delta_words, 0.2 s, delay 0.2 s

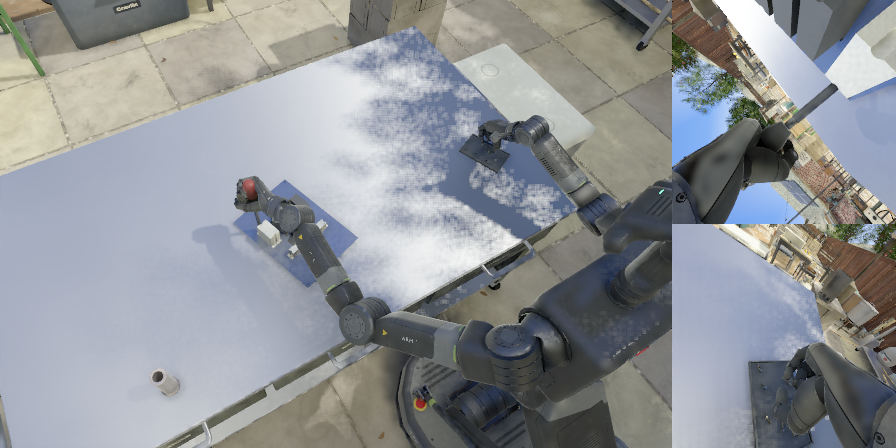R 544 1201 1004, -10 100 1, -31 -4 95, 5, tips 17 32 107, 18 62 108, 6 43 74, -10 40 66, -21 39 59. L -241 1079 693, -99 15 -1, -2 -22 -98, 0, tips 35 -62 103, 20 -35 71, 5 -34 71, -9 -30 67, -21 -28 65. Base. Camera 1244, 4 87 50, 100 -4 0

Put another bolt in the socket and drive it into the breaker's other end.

R right 0 open 1t500500500i500500500m500500500r500500500l500500500 L right 3 down 4 near 2 tipaway 0t499497499i501492484m500489486r499490483l498488483 B500500500
